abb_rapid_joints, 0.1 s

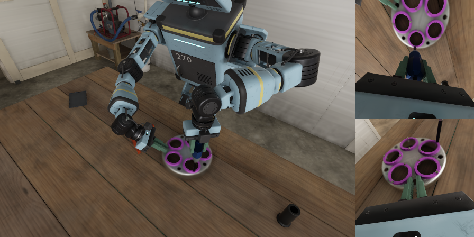R joints 93 -4 -79 37 -58 73 -93, 525 129 49, -39 72 -58, 88 48 0, 10. L joints 137 46 -117 93 -76 77 -92, 546 290 183, 0 0 -100, -71 70 0, 33. Torso joints 405. Base. Camera 962 459 713, -63 -39 -67, -56 83 4
T_ROB_R: MoveAbsJ [92.5,-4.1,-79.2,37.3,-58.1,72.7,-92.6], vmax, fine, tool0;
T_ROB_R: g_MoveTo 9.6;
T_ROB_L: MoveAbsJ [137.3,45.7,-117.4,93.2,-76.5,77.1,-92.2], vmax, fine, tool0;
T_ROB_L: g_MoveTo 33.3;
Set_torso [404.6];
Set_base [0.0,0.0,0.0];

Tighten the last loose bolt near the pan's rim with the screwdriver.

T_ROB_R: MoveAbsJ [92.3,-4.4,-79.6,36.7,-58.6,72.5,-92.7], vmax, fine, tool0;
T_ROB_R: g_MoveTo 9.8;
T_ROB_L: MoveAbsJ [137.2,45.6,-117.3,92.9,-76.1,77.3,-92.6], vmax, fine, tool0;
T_ROB_L: g_MoveTo 0.0;
Set_base [0.0,0.2,0.0];
